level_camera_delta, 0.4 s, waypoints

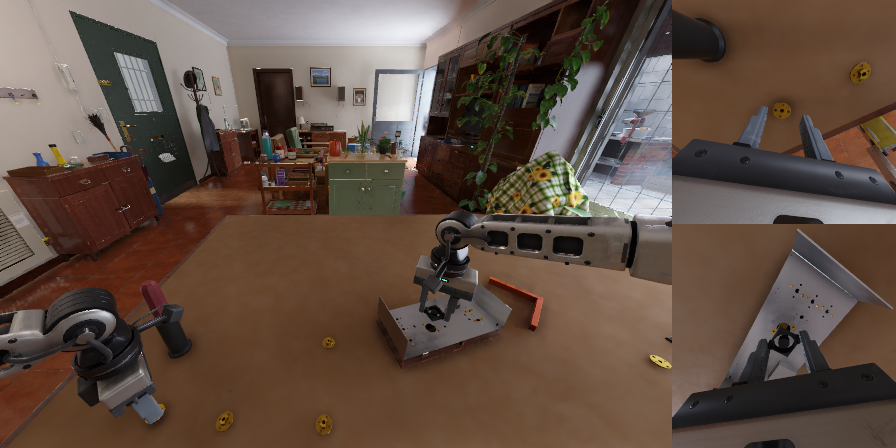R 225 410 362, 0 100 -1, -88 0 48, 43. L -323 451 203, 2 100 0, 74 -1 -68, 45. Base. Head -1 27. Camera 501, 0 46 89, 100 0 0

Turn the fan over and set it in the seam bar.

R501530500500499499494 L497506499500501502500
